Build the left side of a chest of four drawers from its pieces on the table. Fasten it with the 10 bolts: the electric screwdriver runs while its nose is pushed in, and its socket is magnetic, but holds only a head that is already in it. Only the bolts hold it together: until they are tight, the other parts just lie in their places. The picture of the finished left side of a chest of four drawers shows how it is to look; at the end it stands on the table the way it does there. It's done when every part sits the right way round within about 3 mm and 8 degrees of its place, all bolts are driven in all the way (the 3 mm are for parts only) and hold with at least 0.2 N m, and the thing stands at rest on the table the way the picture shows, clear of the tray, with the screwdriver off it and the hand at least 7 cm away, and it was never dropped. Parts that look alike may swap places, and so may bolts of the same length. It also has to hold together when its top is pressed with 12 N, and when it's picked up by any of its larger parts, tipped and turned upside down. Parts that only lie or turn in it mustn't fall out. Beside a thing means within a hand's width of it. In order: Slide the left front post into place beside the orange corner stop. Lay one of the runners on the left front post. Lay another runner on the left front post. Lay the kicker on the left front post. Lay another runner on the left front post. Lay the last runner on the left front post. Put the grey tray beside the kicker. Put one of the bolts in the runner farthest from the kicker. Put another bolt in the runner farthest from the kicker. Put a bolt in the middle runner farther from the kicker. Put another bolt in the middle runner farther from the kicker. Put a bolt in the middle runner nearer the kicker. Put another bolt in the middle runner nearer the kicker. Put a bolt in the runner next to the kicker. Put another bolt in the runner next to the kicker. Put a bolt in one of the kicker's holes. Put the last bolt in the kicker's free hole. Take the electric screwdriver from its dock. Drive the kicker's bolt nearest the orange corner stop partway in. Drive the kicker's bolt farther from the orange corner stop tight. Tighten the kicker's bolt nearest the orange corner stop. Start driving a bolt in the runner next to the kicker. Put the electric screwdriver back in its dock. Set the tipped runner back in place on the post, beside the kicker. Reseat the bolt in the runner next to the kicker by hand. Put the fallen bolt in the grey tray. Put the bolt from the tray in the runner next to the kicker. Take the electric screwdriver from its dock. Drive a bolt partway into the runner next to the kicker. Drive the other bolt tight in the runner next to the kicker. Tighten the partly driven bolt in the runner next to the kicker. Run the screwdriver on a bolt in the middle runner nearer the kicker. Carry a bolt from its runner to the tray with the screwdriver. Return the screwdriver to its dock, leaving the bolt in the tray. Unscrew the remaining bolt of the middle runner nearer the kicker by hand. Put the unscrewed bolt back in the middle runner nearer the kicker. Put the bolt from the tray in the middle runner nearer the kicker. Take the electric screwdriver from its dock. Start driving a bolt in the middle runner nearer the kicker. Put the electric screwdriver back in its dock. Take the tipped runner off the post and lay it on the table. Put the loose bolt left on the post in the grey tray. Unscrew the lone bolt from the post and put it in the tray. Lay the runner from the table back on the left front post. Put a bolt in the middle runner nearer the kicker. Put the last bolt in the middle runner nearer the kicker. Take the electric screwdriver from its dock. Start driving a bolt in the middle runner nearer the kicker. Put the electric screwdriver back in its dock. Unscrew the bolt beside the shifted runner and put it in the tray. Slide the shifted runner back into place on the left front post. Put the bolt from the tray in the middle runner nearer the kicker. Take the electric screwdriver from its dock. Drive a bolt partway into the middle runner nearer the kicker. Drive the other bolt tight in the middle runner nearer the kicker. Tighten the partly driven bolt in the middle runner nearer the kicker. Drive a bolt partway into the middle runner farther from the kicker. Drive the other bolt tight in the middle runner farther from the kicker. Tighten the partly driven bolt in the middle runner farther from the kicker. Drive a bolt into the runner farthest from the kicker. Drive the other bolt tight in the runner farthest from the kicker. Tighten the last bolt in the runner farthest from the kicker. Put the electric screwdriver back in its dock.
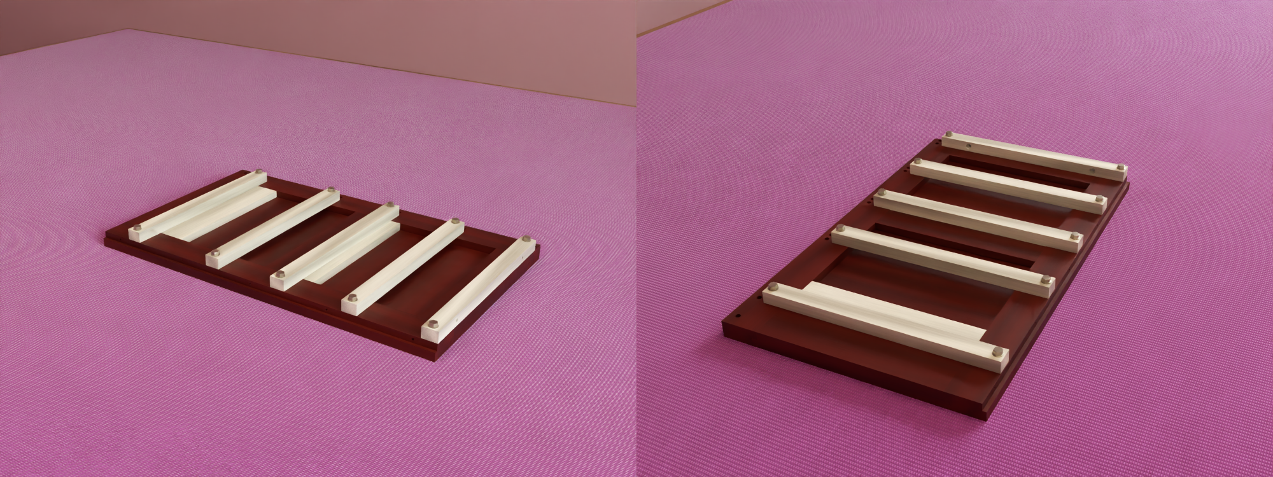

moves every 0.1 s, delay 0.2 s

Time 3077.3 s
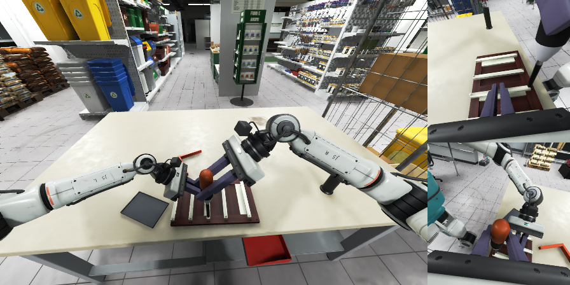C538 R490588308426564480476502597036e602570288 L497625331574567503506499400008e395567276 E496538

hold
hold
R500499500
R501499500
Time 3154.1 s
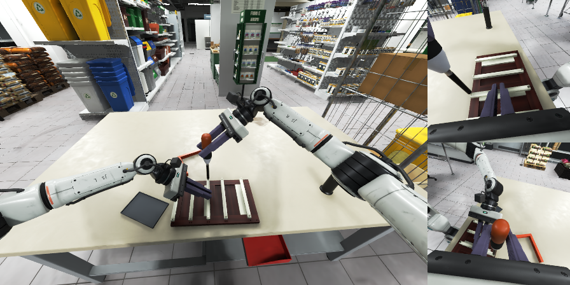C538 R488587347426564481476502597036e580562301 L497625330574568503506498400008e395567276 E496538

hold
hold
hold
hold
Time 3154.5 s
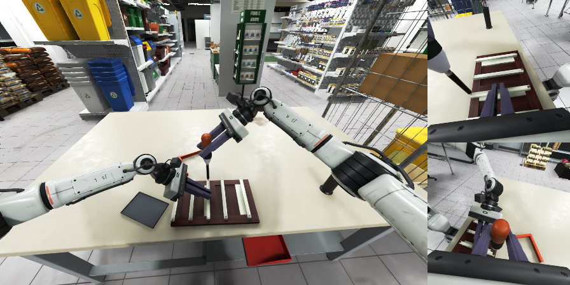C538 R488587347426564481476502597036e580562301 L497625330574568503506498400008e395567276 E496538

hold
hold
hold
hold
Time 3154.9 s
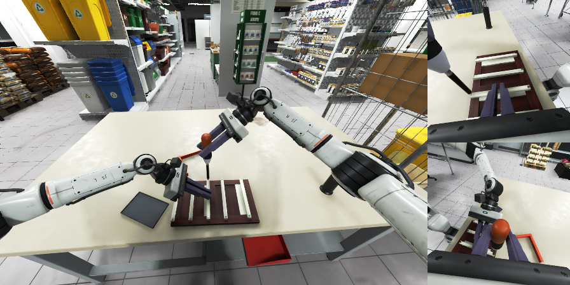C538 R488587347426564481476502597036e580562301 L497625330574568503506498400008e395567276 E496538

hold
hold
hold
hold
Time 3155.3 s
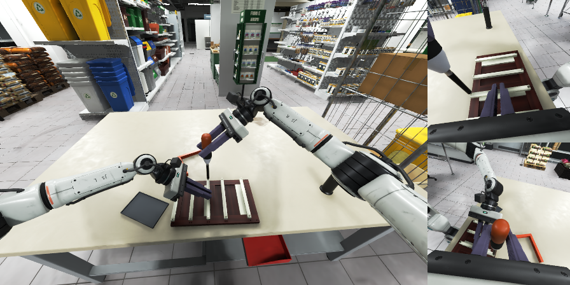C538 R488587347426564481476502597036e580562301 L497625330574568503506498400008e395567276 E496538

hold
hold
hold
hold
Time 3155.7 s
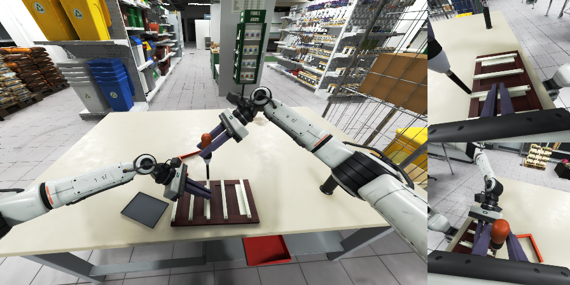C538 R488587347426564481476502597036e580562301 L497625330574568503506498400008e395567276 E496538

hold
hold
hold
hold
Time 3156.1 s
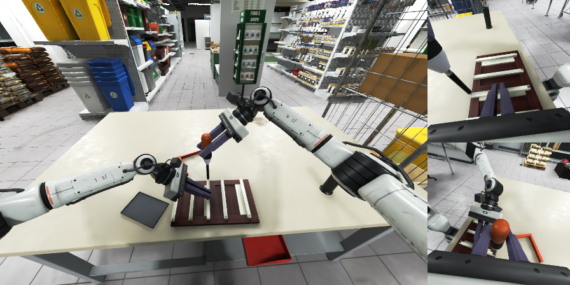C538 R488587347426564481476502597036e580562301 L497625330574568503506498400008e395567276 E496538

hold
hold
hold
hold
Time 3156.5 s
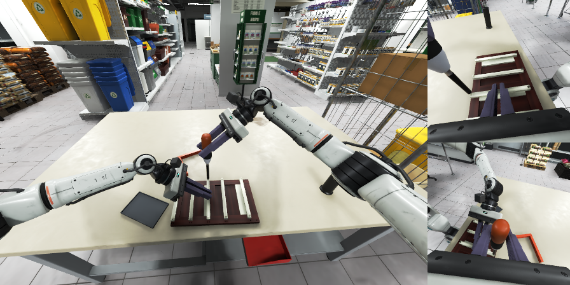C538 R488587347426564481476502597036e580562301 L497625330574568503506498400008e395567276 E496538

hold
R500500500
R499501500501499500500
R499502500
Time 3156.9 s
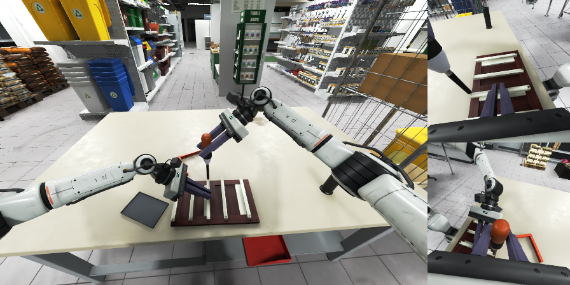C538 R488587347426564481476502597036e580562301 L497625330574568503506498400008e395567276 E496538

R499502500
hold
R500500500
hold
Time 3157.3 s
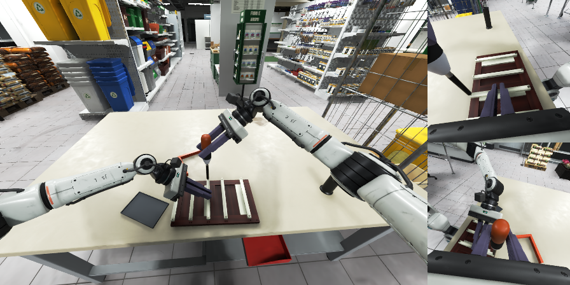C538 R488588347426564481475501597036e580562301 L497625330574568503506498400008e395567276 E496538

hold
hold
hold
hold
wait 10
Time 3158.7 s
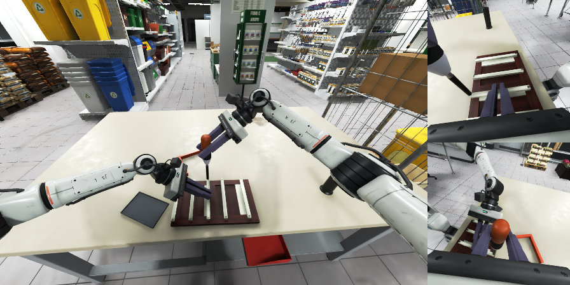C538 R488588347426564481475501597036e580562301 L497625330574568503506498400008e395567276 E496538

hold
hold
hold
hold
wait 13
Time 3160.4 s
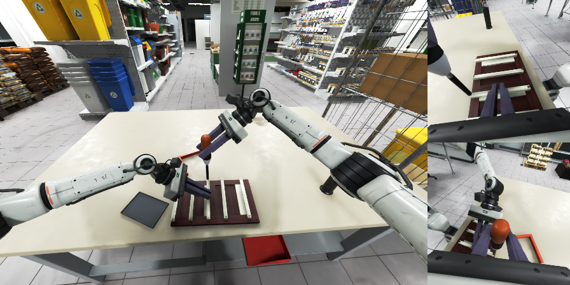C538 R488588347426564481475501597036e580562301 L497625330574568503506498400008e394567276 E496538

hold
hold
hold
hold
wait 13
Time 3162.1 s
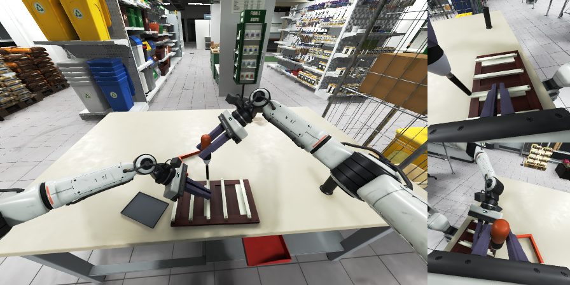C538 R488588347426564481475501597036e580562301 L497625330574568503506498400008e395567276 E496538

hold
hold
hold
hold
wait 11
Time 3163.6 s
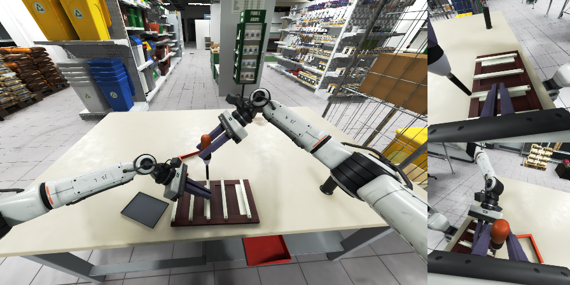C538 R488588347426564481475501597036e580562301 L497625330574568503506498400008e394567276 E496538

hold
hold
hold
hold
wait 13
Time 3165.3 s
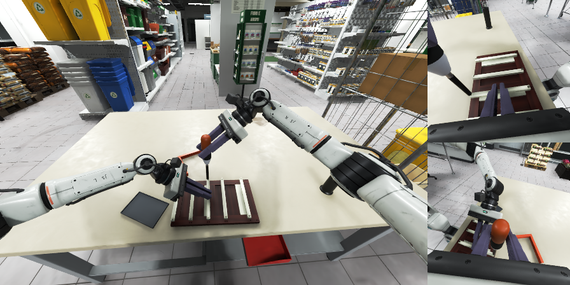C538 R488588347426564481475501597036e580562301 L497625330574568503506498400008e394567276 E496538

hold
hold
hold
hold
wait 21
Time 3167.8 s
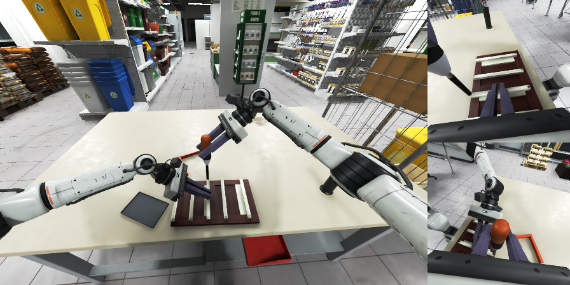C538 R488588347426564481475501597036e580562301 L497625330574568503506498400008e395567276 E496538

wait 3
R501500500
hold
hold
R500500500
hold
R500500500
R501500500
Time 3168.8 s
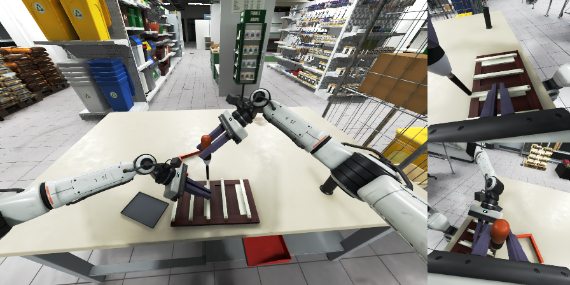C538 R488589347426564481475501597036e580562300 L497625330574568503506498400008e395567276 E496538

hold
hold
R501499501
hold
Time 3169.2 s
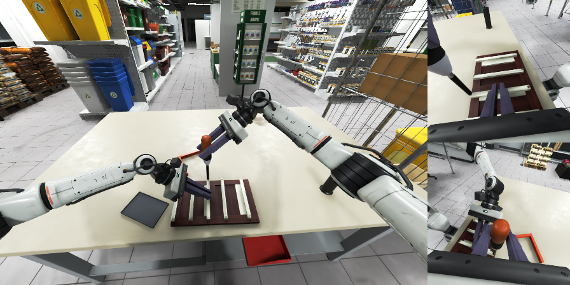C538 R488589347426564481475501597036e580562300 L497625330574568503506498400008e395567276 E496538

R500499501
R499500501
hold
R499500500
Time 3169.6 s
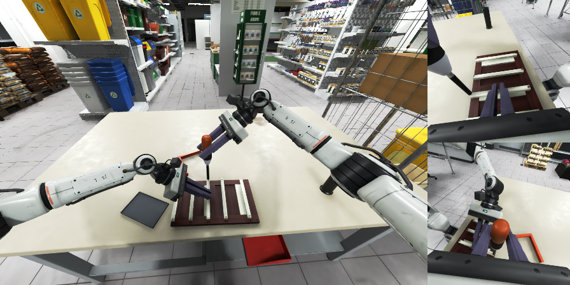C538 R488589347426564480475501597036e580562300 L497625330574568503506498400008e394567276 E496538

R499499499
R499499498
R501499498500500500500
hold
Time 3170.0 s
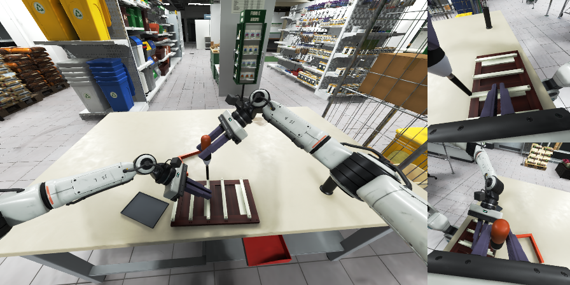C538 R488589347426564481475501597036e580562301 L497625330574568503506498400008e395567276 E496538

R502500500
R502500501
R501499502
R500499502
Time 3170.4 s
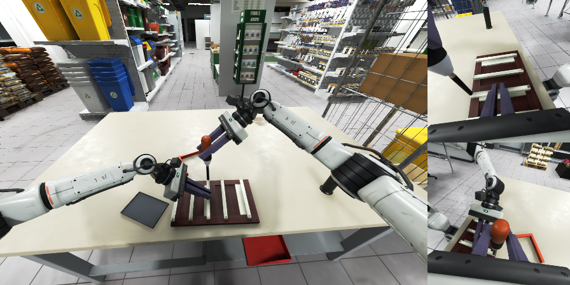C538 R488589347426564481475501597036e581563300 L497625330574568503506498400008e395567276 E496538

R500499502500500499500
R499499501
hold
R499500500
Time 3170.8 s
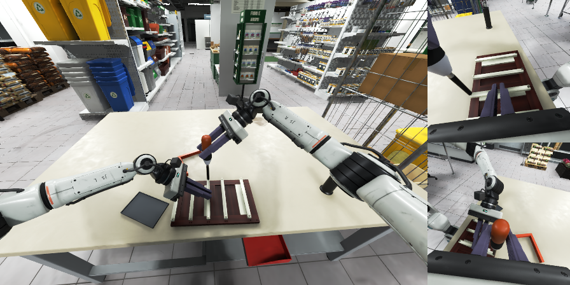C538 R488589347426564480475501597036e580562301 L497625330574568503506498400008e395567276 E496538

R499500499
R500500499
R501499499
R502499500
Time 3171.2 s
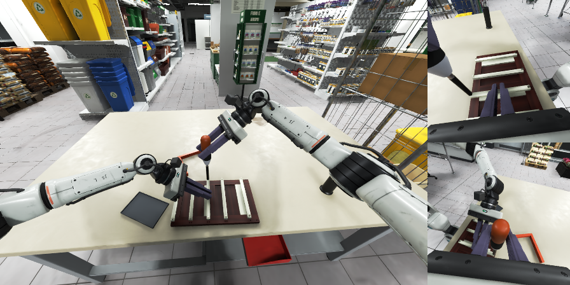C538 R488589347426565480475501597036e580562301 L497625330574568503506498400008e395567276 E496538

hold
hold
hold
hold
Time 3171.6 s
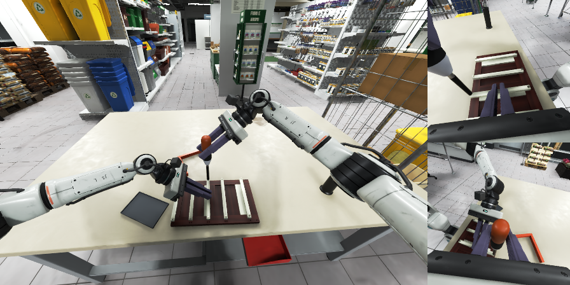C538 R488589347426564480475501597036e580562300 L497625330574568503506498400008e395567276 E496538

hold
hold
hold
hold
hold
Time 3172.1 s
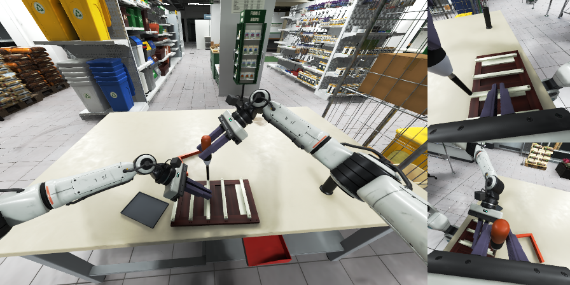C538 R488589347426564480475501597036e580562300 L497625330574568503506498400008e395567276 E496538

hold
hold
hold
hold
hold
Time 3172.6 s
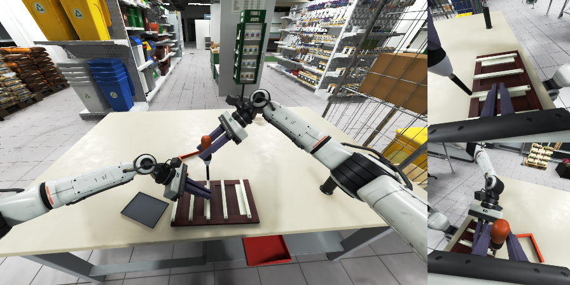C538 R488589347426564480475501597036e580562300 L497625330574568503506498400008e395567276 E496538

hold
hold
hold
hold
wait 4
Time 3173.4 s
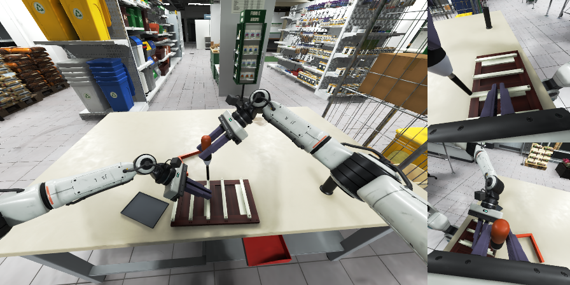C538 R488589347426564480475501597036e580562300 L497625330574568503506498400008e395567276 E496538

hold
hold
hold
hold
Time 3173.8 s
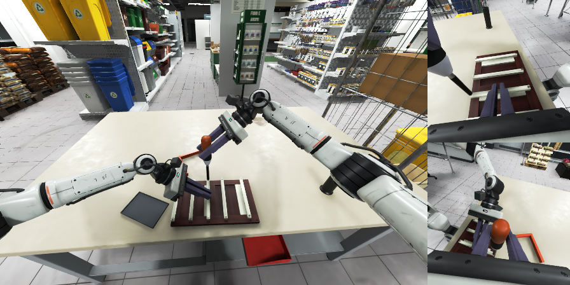C538 R488589347426564480475501597036e580562300 L497625330573568503506498400008e395567276 E496538

hold
hold
hold
hold
hold
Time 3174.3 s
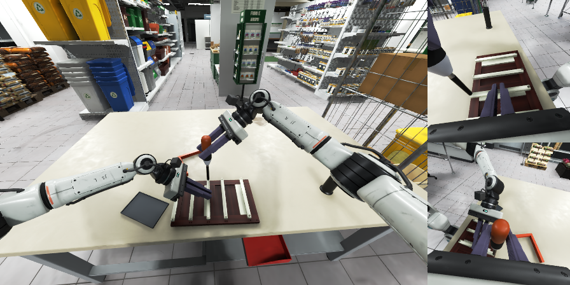C538 R488589347426564480475501597036e580562300 L497625330574568503506498400008e395567276 E496538

hold
hold
hold
hold
hold
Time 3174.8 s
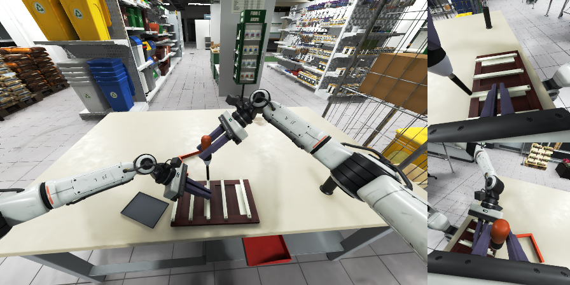C538 R488589347426564480475501597036e580562300 L497625330574568503505498400008e395567276 E496538

hold
hold
hold
hold
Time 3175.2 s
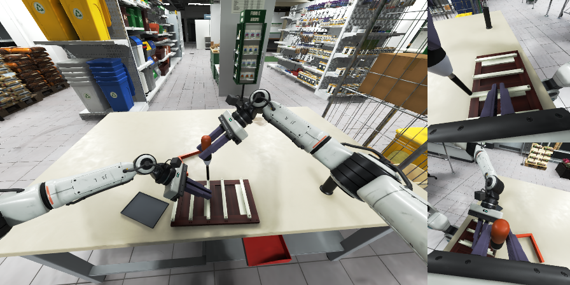C538 R488589347426564480475501597036e580562300 L497625330574568503506498400008e395567276 E496538

hold
hold
hold
hold
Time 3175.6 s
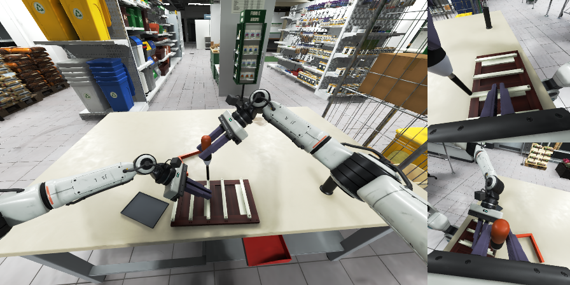C538 R488589347426564480475501597036e580562300 L497625330574568503506498400008e395567276 E496538

hold
hold
hold
hold
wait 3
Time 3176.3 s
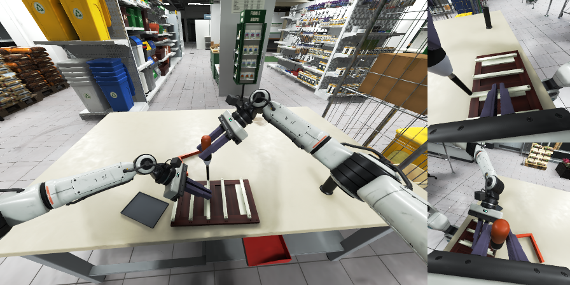C538 R488589347426564480475501597036e580562300 L497625330574568503506498400008e395567276 E496538

hold
hold
hold
hold
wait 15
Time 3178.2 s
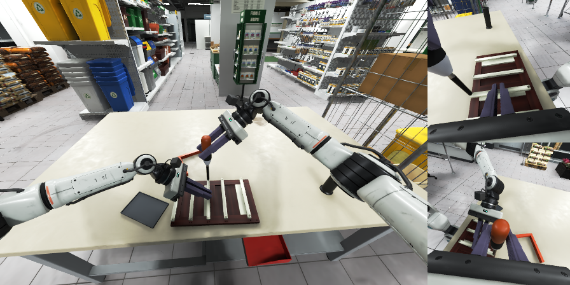C538 R488589347426564480475501597036e580562300 L497625330574568503506498400008e395567276 E496538

hold
hold
hold
hold
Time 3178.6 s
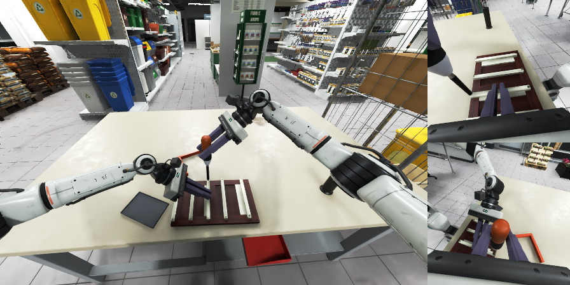C538 R488589347426564480475501597036e580562300 L497625330574568503506498400008e395567276 E496538

hold
hold
hold
hold
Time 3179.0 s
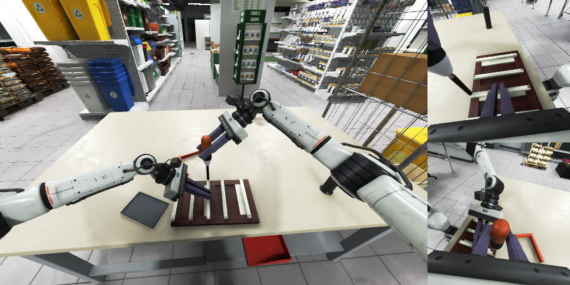C538 R488589347426564480475501597036e580562300 L497625330574568503506498400008e395567276 E496538

hold
hold
hold
hold
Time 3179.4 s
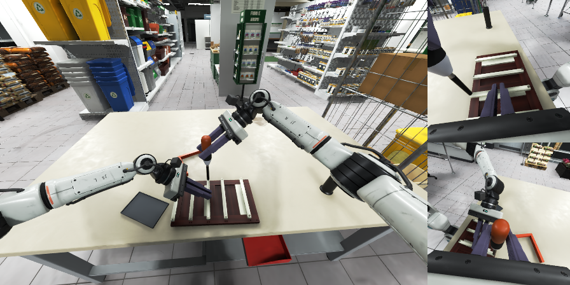C538 R488589347426564480475501597036e580562300 L497625330574568503506498400008e395566276 E496538

hold
hold
hold
hold
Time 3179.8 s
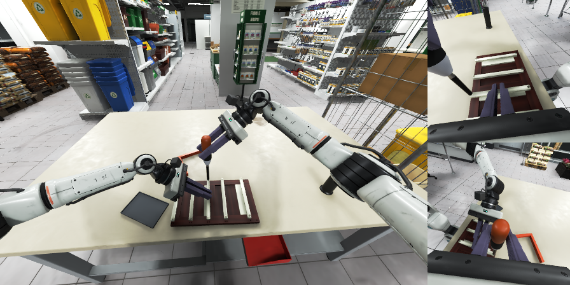C538 R488589347426564480475501597036e580562300 L497625330574568503505498400008e395567276 E496538

hold
hold
hold
hold
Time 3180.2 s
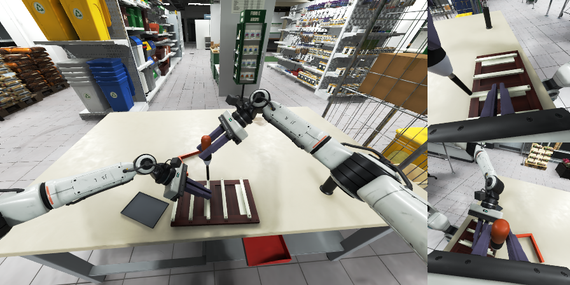C538 R488589347426564480475501597036e580562300 L497625330574568503506498400008e395567276 E496538

hold
hold
hold
hold
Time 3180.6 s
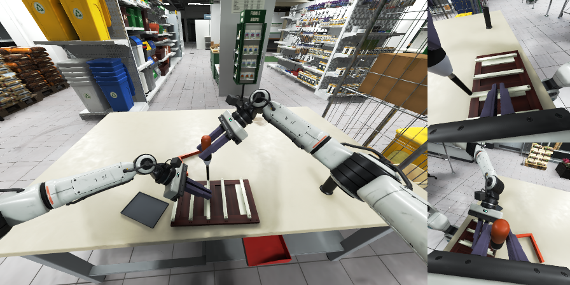C538 R488589347426564480475501597036e580562300 L497625330574568503506498400008e395567276 E496538

hold
hold
hold
hold
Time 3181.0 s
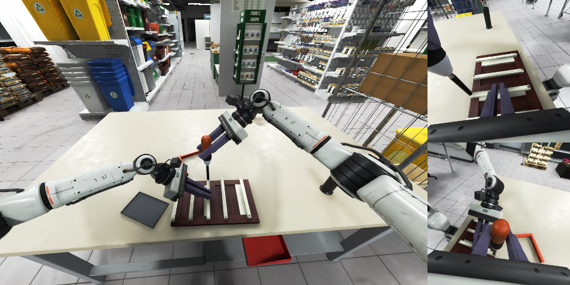C538 R488589347426564480475501597036e580562300 L497625330574568503506498400008e394567276 E496538

hold
hold
hold
hold
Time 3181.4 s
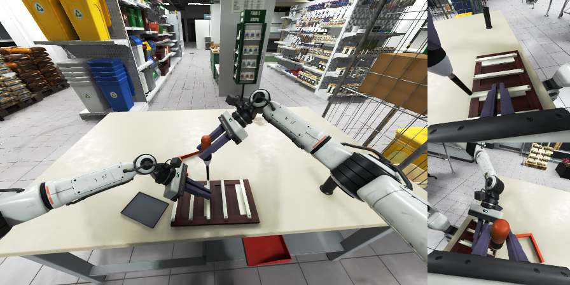C538 R488589347426564480475501597036e580562300 L497625330574568503506498400008e395567276 E496538

hold
hold
hold
hold
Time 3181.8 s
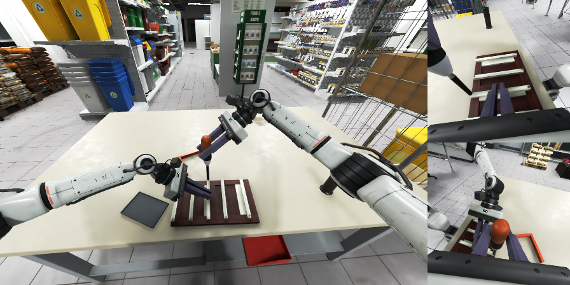C538 R488589347426564480475501597036e580562300 L497625330574568503506498400008e395567276 E496538

hold
hold
hold
hold
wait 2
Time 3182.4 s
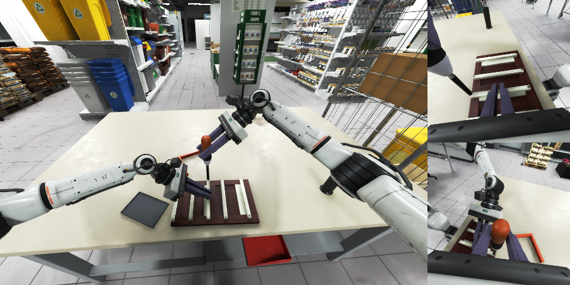C538 R488589347426564480475501597036e580562300 L497625330574568503506498400008e395567276 E496538

hold
hold
hold
hold
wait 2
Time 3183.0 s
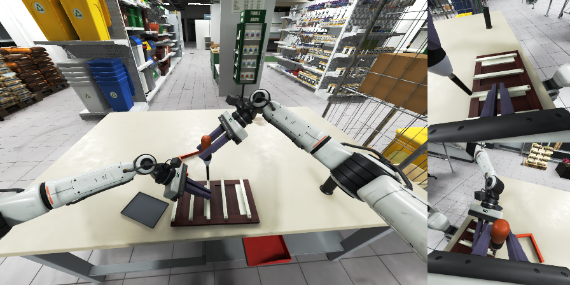C538 R488589347426564480475501597036e580562300 L497625330574568503506498400008e395567276 E496538

hold
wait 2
R500500500
R500501500
R500502500
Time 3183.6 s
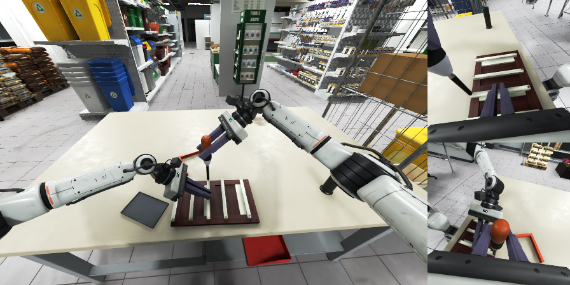C538 R488589347426564480475501597036e580562300 L497625330574568503506498400008e395567276 E496538

hold
R500503501
R501504501
R501504500
R501504500
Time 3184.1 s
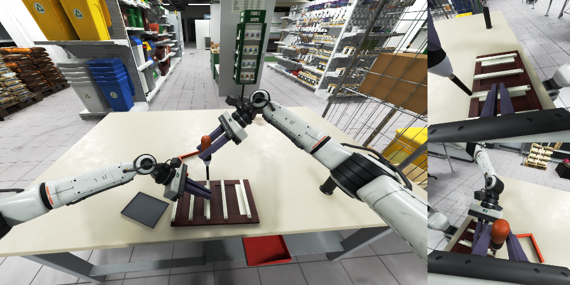C538 R488589347426564480475501597036e580563301 L497625330574568503506498400008e394567276 E496538

R500505501
R501505501
hold
R501505500
